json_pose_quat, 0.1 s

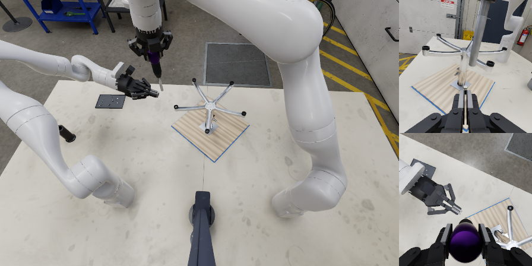R 445 189 1165, 30 15 -94, 43 -90 0, 37. L 457 236 958, -15 -96 -25, -98 12 14, 2. Camera -93 4 1570, 51 3 -86, 6 -100 0
{"right": {"position": [0.445, 0.189, 1.165], "rotation": [0.040, -0.961, -0.217, -0.167], "gripper": 0.037}, "left": {"position": [0.457, 0.236, 0.958], "rotation": [0.493, 0.557, -0.562, 0.362], "gripper": 0.002}}

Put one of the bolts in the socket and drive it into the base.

{"right": {"position": [0.445, 0.189, 1.166], "gripper": 0.027}, "left": {"position": [0.453, 0.227, 0.964], "rotation": [0.483, 0.512, -0.588, 0.399], "gripper": 0.000}}
